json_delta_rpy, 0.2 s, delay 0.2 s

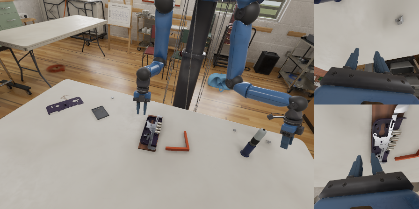R 446 -197 114, 33 9 -94, -26 97 0, 28. L 400 584 128, 25 26 -93, -78 62 -3, 45. Base. Camera 1062 38 724, -75 -18 -64, -30 95 8

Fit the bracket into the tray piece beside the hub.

{"right": {"grip": 0.30}, "left": {"position": {"x": -31.4, "y": 19.1, "z": -22.9}, "rotation": {"roll": 1.1, "pitch": -0.4, "yaw": 3.0}}}
